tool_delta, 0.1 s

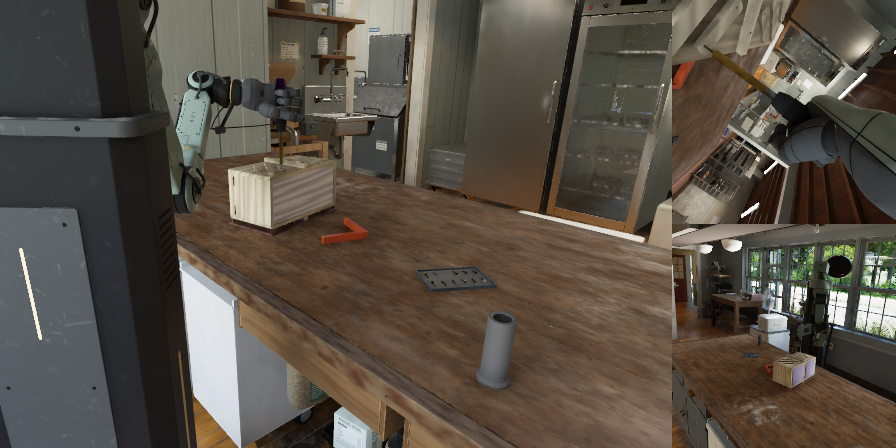R -83 92 1165, 83 7 -55, 54 8 84, 0, tips 44 75 123, 28 49 79, 7 48 78, -13 44 72. Base. Camera 425, 1 32 95, 100 -2 0

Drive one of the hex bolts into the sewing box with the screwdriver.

R499500500500501500500t499503498i501506492m500507491r500508493
